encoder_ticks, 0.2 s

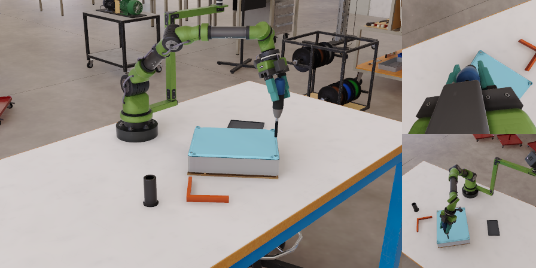R joints 4 43 50 57 -77 87 22, 582 160 267, 44 -8 -89, -15 -99 1, 41. Camera 1523 -1155 803, -65 65 -39, 71 71 0
2094,2541,2620,2696,1174,3039,2294,41

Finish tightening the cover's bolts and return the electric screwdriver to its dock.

2152,2584,2648,2634,1215,3000,2100,1
